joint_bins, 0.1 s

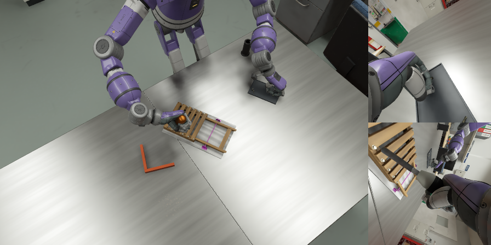R joints 37 64 -23 77 -41 55 14, 535 -359 155, 88 23 -42, -27 96 -5, 0, tips 36 65 102, 20 37 70, 5 35 69, -9 32 64. L joints 50 24 -52 89 -4 -77 80, 535 144 -2, 8 0 -100, -87 -48 -7, 0, tips 18 -40 105, 19 -54 107, 6 -44 66, -10 -42 59. Torso joints 458. Base. Camera 899 -590 1100, -39 22 -89, 55 84 -3

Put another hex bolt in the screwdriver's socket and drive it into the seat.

128 128 128 128 128 128 128 0 128 128 128 128 128 128 128 128 128 128 128 128 128 128 128 127 129 128 127 0 128 127 127 128 129 127 128 128 127 128 128 127 128 128 128 128
